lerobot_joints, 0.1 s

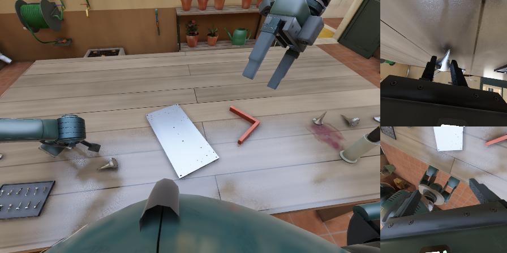R joints 108 55 -89 97 -45 100 22, 385 -197 296, -35 41 -84, 38 -76 -53, 110. L joints 95 48 -130 105 -139 85 -44, 492 389 28, 37 65 -66, -88 48 -2, 32. Torso joints 320. Base. Camera 107 -10 485, 66 -8 -75, -13 -99 0
{"right_j1.pos": 107.7, "right_j2.pos": 54.9, "right_j3.pos": -89.0, "right_j4.pos": 97.4, "right_j5.pos": -44.6, "right_j6.pos": 99.6, "right_j7.pos": 22.4, "right_grip.pos": 100, "left_j1.pos": 95.2, "left_j2.pos": 47.9, "left_j3.pos": -129.9, "left_j4.pos": 105.3, "left_j5.pos": -138.5, "left_j6.pos": 84.6, "left_j7.pos": -44.1, "left_grip.pos": 29, "t1.pos": 319.5, "forward.pos": 0.0, "left.pos": 0.0, "turn_left.pos": 0.0}

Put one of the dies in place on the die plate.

{"right_j1.pos": 107.7, "right_j2.pos": 54.9, "right_j3.pos": -89.0, "right_j4.pos": 97.4, "right_j5.pos": -44.6, "right_j6.pos": 99.6, "right_j7.pos": 22.4, "right_grip.pos": 100, "left_j1.pos": 97.3, "left_j2.pos": 50.9, "left_j3.pos": -125.7, "left_j4.pos": 102.3, "left_j5.pos": -134.1, "left_j6.pos": 77.9, "left_j7.pos": -46.7, "left_grip.pos": 23, "t1.pos": 319.6, "forward.pos": -0.1, "left.pos": 0.2, "turn_left.pos": 0.0}
